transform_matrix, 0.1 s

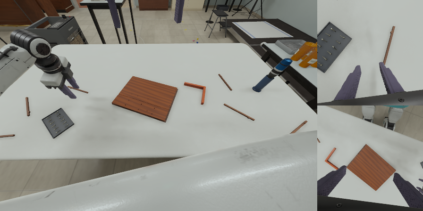R 437 -55 404, 1 0 -100, 0 100 0, 128. L 589 330 84, 20 19 -96, 98 -12 18, 50. Base. Head -12 55. Camera 140 -15 486, 56 -12 -82, -21 -98 0
right matrix: -1.000 0.003 0.005 0.437 0.003 1.000 -0.002 -0.055 -0.005 -0.002 -1.000 0.404; gripper: 0.128
left matrix: 0.085 0.976 0.200 0.589 0.974 -0.124 0.188 0.330 0.209 0.179 -0.961 0.084; gripper: 0.050
base: 0.000 0.000 0.000
head: -0.209 0.962

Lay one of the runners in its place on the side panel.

right matrix: -1.000 0.003 0.004 0.437 0.003 1.000 -0.001 -0.055 -0.004 -0.001 -1.000 0.404
left matrix: 0.206 0.956 0.209 0.612 0.936 -0.255 0.244 0.333 0.286 0.146 -0.947 0.078; gripper: 0.040
head: -0.208 0.961
